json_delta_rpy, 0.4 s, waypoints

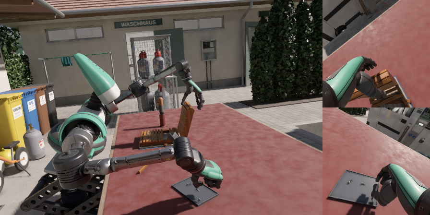R 555 -497 43, -8 30 -95, 97 25 0, 0, tips 18 36 107, 18 58 108, 6 44 74, -10 40 66, -22 40 59. L 661 0 208, -36 -10 -93, -93 5 35, 84, tips 15 3 124, 21 -96 126, 4 -96 125, -12 -97 121, -27 -96 107. Base. Camera 358 -1144 481, 12 97 -22, 99 -14 -9

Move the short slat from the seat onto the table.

{"right": {"position": {"x": 0.2, "y": 0.0, "z": -0.6}, "thumb": {"thumb_x": 0.0, "thumb_y": 0.1, "thumb_z": 0.0}, "index": {"index_x": -0.3, "index_y": -0.1, "index_z": 0.8}, "middle": {"middle_x": -0.2, "middle_y": 0.4, "middle_z": -0.4}, "ring": {"ring_x": 0.0, "ring_y": 0.1, "ring_z": -0.6}, "little": {"little_x": 0.1, "little_y": -0.1, "little_z": 0.0}}, "left": {"position": {"x": -0.1, "y": 3.2, "z": 23.0}, "rotation": {"roll": -1.6, "pitch": -14.2, "yaw": 0.1}, "thumb": {"thumb_x": 0.2, "thumb_y": 0.4, "thumb_z": -0.3}, "index": {"index_x": -0.1, "index_y": 0.6, "index_z": -0.1}, "middle": {"middle_x": 0.1, "middle_y": 0.2, "middle_z": -0.3}, "ring": {"ring_x": 0.0, "ring_y": -0.2, "ring_z": 0.0}, "little": {"little_x": -0.3, "little_y": -1.6, "little_z": -0.3}}, "base": {"forward": 0.1, "left": 0.0, "turn_left": 0.0}}
